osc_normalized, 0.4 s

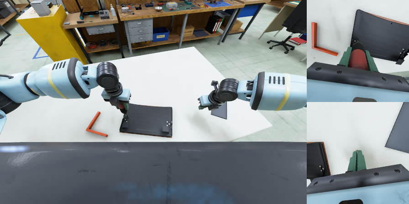R 461 -283 846, 19 9 -98, 9 -99 -7, 2. L 426 160 910, -2 0 -100, -11 -99 0, 36. Base. Head 0 56. Camera 151 0 1363, 56 0 -83, 0 -100 0

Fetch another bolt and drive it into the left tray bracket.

[-0.080, 0.577, 0.022, 0.041, -0.163, 0.348, 1.00, 0.000, 0.000, 0.000, 0.000, 0.000, 0.000, 1.00, 0.000, 0.000, 0.000, 0.000, 0.000]
